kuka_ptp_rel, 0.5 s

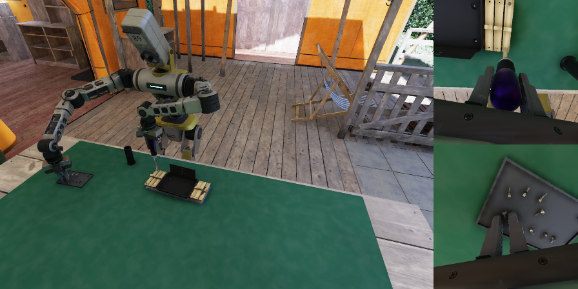R joints 78 40 -105 56 -85 66 151, 543 -342 17, 0 0 -100, -72 70 0, 11. L joints 103 32 -106 119 -84 77 76, 350 83 182, 0 0 -100, -17 -99 0, 35. Torso joints 404. Base. Camera 1111 639 852, -78 -23 -59, -30 95 2

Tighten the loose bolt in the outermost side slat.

R: PTP_REL {A1 -0.11, A2 -0.07, A3 0.01, A4 -0.16, A5 0.02, A6 -0.08, A7 -0.08}
L: PTP_REL {A1 0.54, A2 0.10, A3 0.56, A4 0.04, A5 0.80, A6 0.55, A7 -0.12}
L: GRIP(0.0)
